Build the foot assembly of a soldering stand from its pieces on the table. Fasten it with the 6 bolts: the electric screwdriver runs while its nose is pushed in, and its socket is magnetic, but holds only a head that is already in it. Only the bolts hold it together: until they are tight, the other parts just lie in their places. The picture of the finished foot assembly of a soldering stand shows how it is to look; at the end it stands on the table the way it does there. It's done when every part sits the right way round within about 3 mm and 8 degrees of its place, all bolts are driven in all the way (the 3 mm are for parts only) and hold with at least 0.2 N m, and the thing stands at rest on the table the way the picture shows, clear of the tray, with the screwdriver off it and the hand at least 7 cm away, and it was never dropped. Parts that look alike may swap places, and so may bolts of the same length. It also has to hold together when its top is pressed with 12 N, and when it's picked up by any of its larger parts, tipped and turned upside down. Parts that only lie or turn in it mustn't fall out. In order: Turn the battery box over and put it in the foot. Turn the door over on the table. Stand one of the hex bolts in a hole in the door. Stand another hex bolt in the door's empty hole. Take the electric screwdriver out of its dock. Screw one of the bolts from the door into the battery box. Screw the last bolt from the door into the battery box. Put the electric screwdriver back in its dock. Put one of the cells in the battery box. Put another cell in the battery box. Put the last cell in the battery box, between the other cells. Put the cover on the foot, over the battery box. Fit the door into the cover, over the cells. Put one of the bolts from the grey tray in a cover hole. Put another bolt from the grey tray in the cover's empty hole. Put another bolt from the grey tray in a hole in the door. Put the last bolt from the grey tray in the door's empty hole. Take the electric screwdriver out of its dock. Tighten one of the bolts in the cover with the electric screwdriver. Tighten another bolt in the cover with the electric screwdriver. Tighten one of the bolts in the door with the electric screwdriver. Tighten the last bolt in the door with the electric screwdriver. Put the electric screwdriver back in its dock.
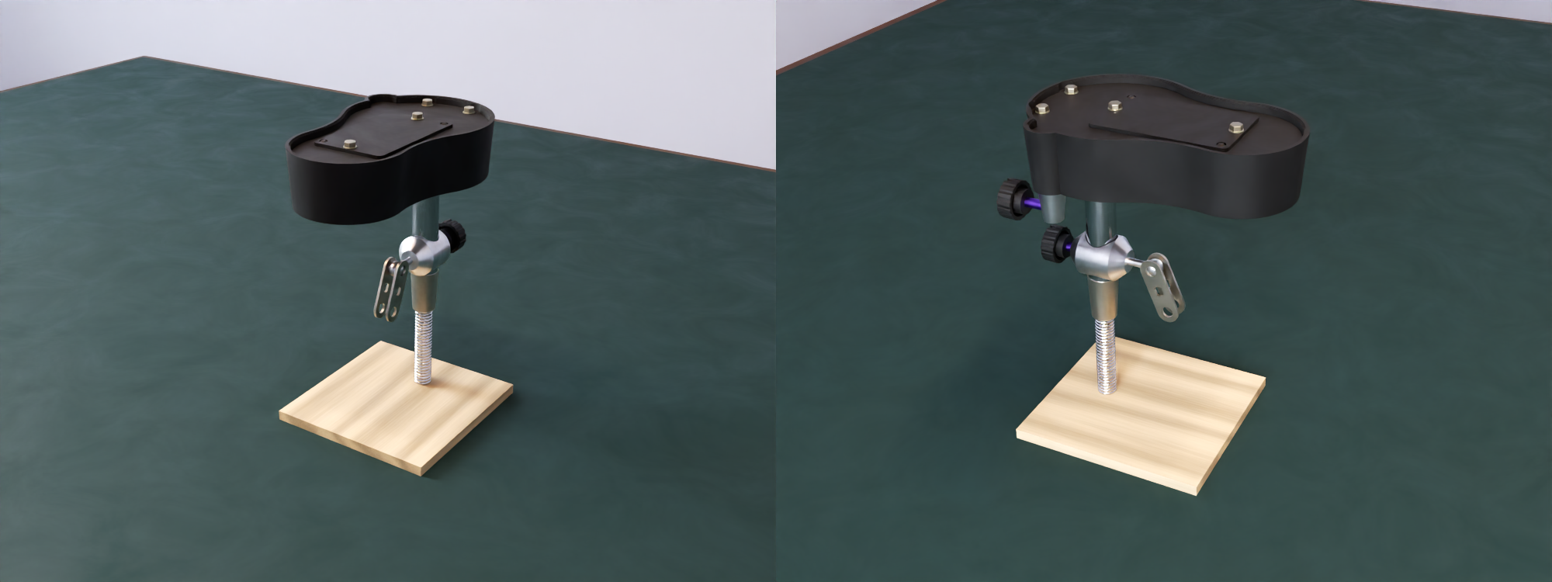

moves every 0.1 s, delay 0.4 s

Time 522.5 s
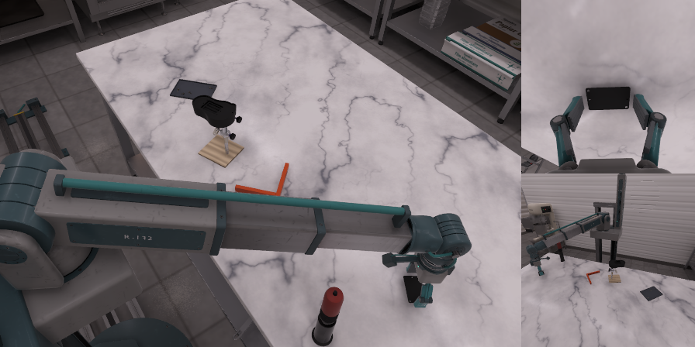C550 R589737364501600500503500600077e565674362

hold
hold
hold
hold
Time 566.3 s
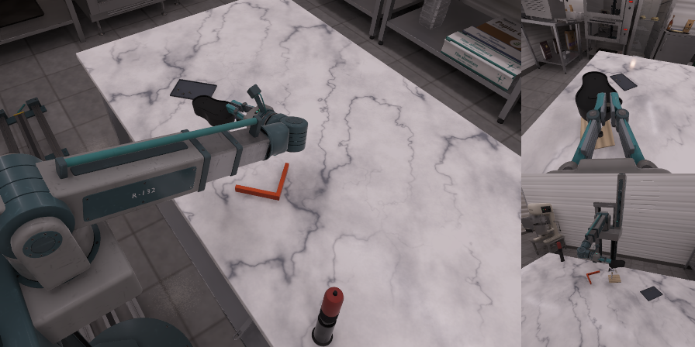C550 R476691476433524570569487571006e496670422

hold
hold
hold
hold
hold
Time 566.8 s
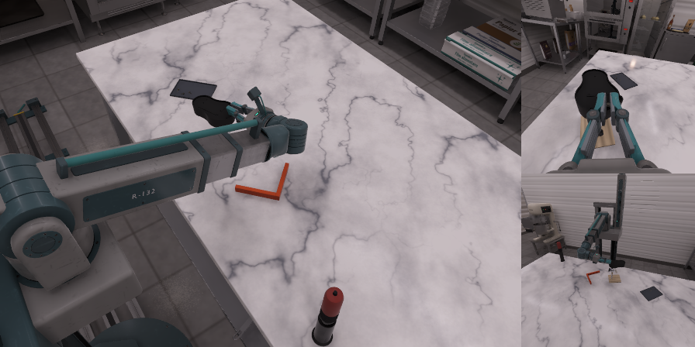C550 R476692476433525570569487571006e496671422

R500500500500500500514
R500500500500500500507
hold
hold
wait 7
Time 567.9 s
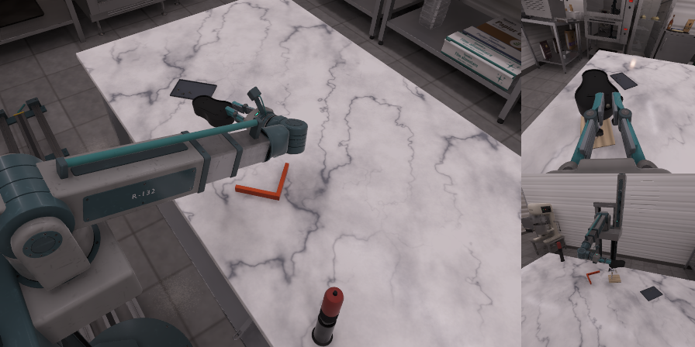C550 R476692476433525570569487571013e496671422

hold
hold
hold
hold
